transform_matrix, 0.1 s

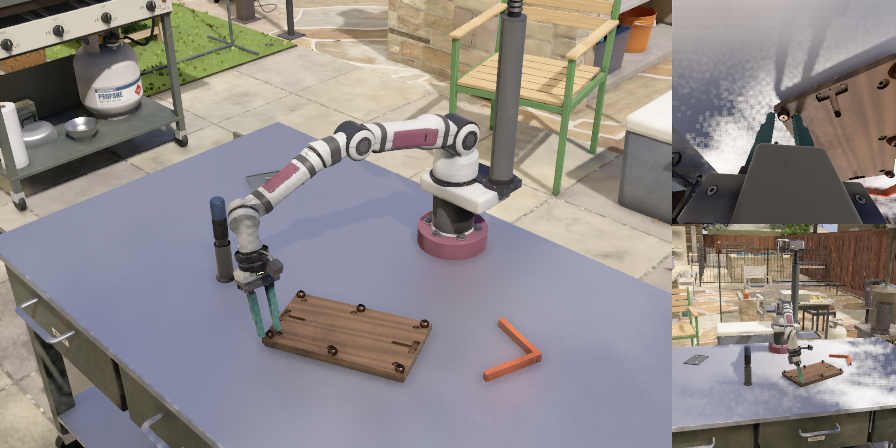R 568 -15 48, 4 26 -96, -99 17 0, 26. Camera 1370 1070 1114, -58 -63 -52, -72 69 -3
matrix: -0.166 -0.985 0.044 0.568 -0.951 0.172 0.259 -0.015 -0.262 0.001 -0.965 0.048; gripper: 0.026

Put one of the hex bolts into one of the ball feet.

matrix: -0.118 -0.993 0.023 0.556 -0.965 0.120 0.231 -0.032 -0.232 0.005 -0.973 0.061; gripper: 0.022
